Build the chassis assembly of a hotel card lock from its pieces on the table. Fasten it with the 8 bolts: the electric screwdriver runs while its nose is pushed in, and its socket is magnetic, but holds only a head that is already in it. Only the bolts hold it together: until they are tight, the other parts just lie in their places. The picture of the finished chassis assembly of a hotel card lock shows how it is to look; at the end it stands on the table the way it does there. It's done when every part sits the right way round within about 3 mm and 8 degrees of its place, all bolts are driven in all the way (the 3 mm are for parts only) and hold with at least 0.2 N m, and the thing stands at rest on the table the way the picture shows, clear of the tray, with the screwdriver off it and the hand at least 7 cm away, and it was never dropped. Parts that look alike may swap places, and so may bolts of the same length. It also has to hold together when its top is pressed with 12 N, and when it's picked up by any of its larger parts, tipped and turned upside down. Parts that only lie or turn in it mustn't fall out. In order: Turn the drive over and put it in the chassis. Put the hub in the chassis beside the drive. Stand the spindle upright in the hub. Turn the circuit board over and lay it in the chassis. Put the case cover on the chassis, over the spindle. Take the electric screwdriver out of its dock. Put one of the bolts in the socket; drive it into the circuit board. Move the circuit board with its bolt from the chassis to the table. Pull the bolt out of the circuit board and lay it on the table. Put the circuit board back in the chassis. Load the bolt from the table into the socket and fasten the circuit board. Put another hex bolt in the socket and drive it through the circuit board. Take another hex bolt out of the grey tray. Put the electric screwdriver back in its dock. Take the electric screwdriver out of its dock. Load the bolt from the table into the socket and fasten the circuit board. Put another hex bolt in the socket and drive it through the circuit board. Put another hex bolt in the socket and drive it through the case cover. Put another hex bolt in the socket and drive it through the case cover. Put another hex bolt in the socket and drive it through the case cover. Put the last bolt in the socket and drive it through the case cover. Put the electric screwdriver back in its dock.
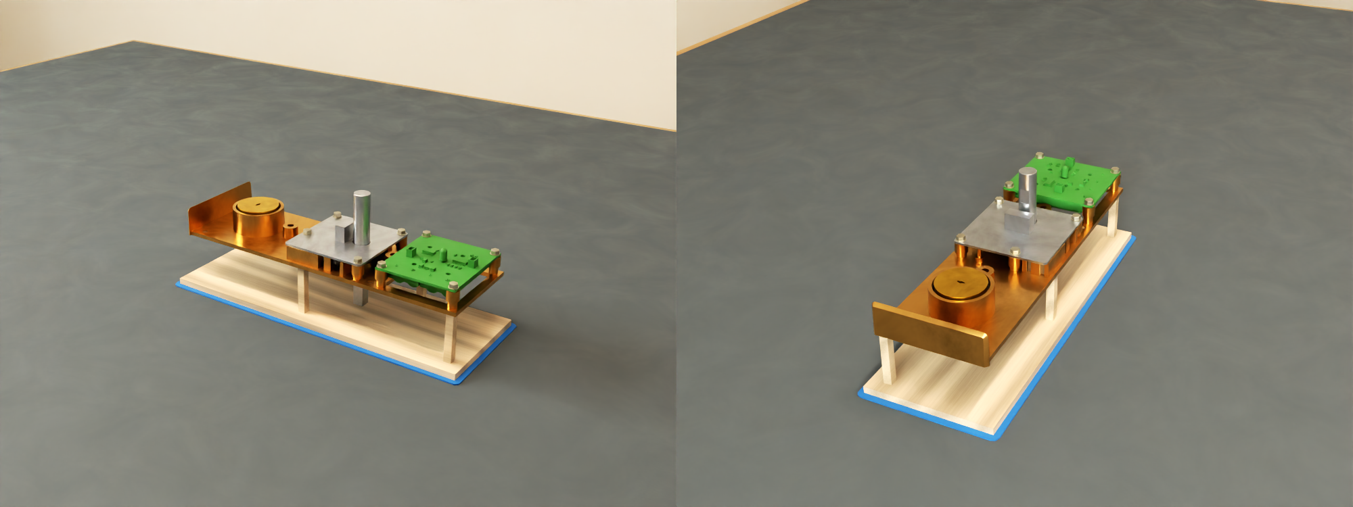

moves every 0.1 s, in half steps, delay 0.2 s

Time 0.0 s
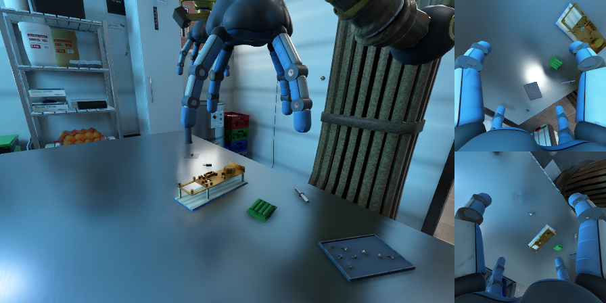C518 R477489477499600500560500420196t500390679i609500679m500609679r391500679e496391576 L508511341500600501440499580195t500610679i610500679m500390679r390500679e602476373

R504498499 L504498499
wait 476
B500495500
B500485500
B500473500
B500463500
L496498509 B500456500
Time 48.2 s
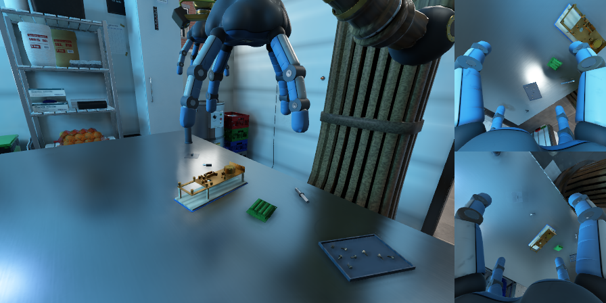C518 R475489479499600501560501420196t500390679i609500679m500609679r391500679e492391581 L506511344500600501440499580195t500610679i610500679m500390679r390500679e598476377

B500454500
B500455500
B500459500
B500467500
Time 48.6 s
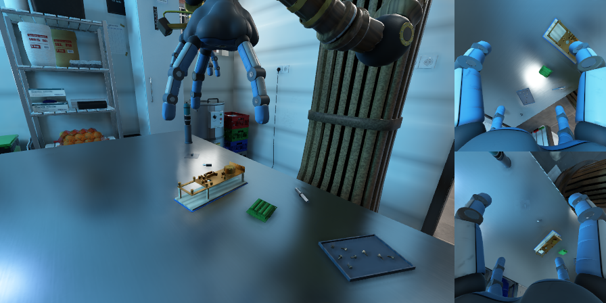C518 R462490496500600500560500420196t500390679i609500679m500609679r391500679e481391597 L494511361500600501440500580195t500610679i610500679m500390679r390500679e586476393

B500478500
B500490500
hold
hold
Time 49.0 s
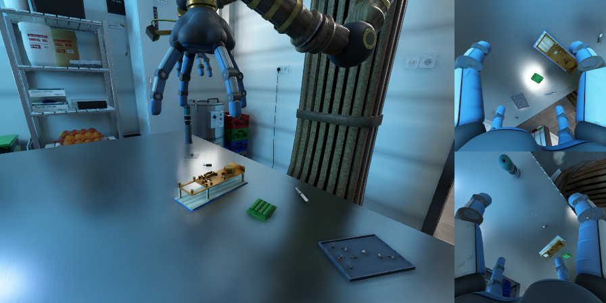C518 R455490506500600500560500420196t500390679i609500679m500609679r391500679e474391604 L486511371500600501440500580195t500610679i610500679m500390679r390500679e580476402

hold
hold
hold
hold
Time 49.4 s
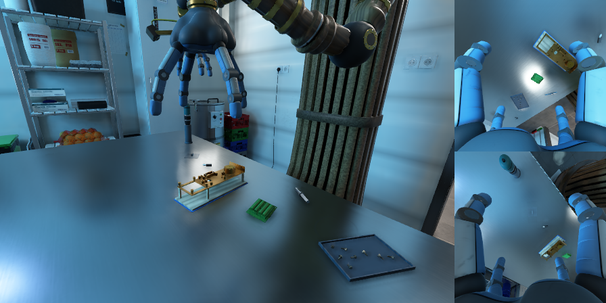C518 R456489505499600500561501420196t500390679i609500679m500609679r391500679e474391604 L487511369500600501440499580195t500610679i610500679m500390679r390500679e580476401

hold
hold
hold
hold
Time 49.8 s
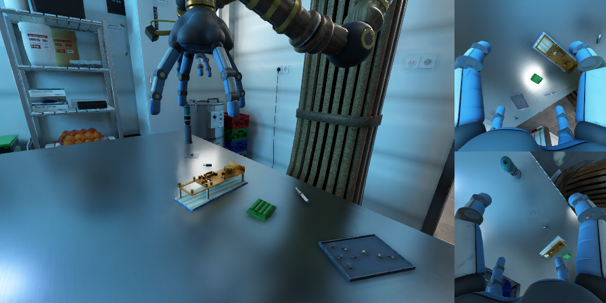C518 R455489506500600500560500420196t500390679i609500679m500609679r391500679e474391605 L486511371500600501440500580195t500610679i610500679m500390679r390500679e580476402

hold
hold
hold
hold
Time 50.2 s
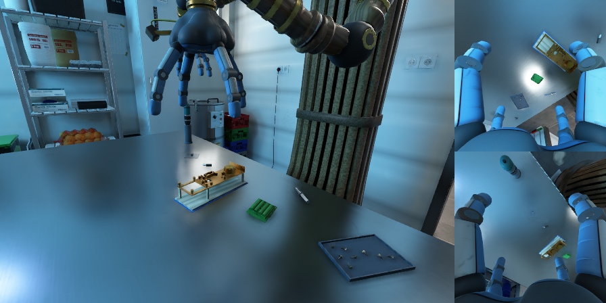C518 R455489505499600500560500420196t500390679i609500679m500609679r391500679e474391605 L487511370500600501440499580195t500610679i610500679m500390679r390500679e580476401

hold
hold
hold
hold
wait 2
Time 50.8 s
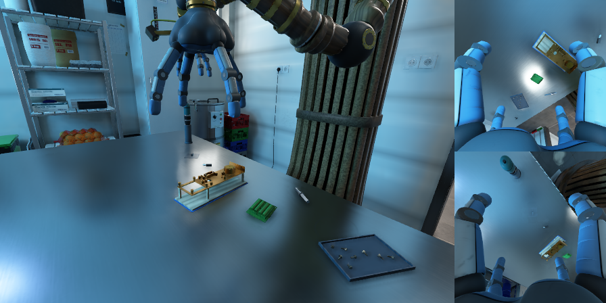C518 R455489506499600500560500420196t500390679i609500679m500609679r391500679e474391605 L486511370500600501440499580195t500610679i610500679m500390679r390500679e580476401

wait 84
L502498500
L501496496498500502500
L500492492498502502500
L500492490499502504500e501494485
L500490488497502505500
L500490488497502505500e504496481
